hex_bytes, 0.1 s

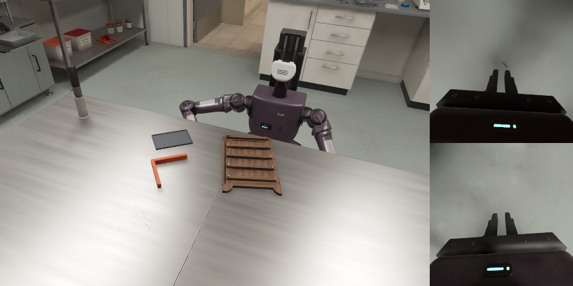R -30 1258 1305, -1 100 0, -66 -1 76, 16. L 447 1433 1023, -4 100 6, -99 -4 12, 14. Base. Camera 1490, 3 60 80, 100 -4 0

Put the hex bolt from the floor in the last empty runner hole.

800800800800800800DA97FC82382E80A7DD5DFDF3800800800
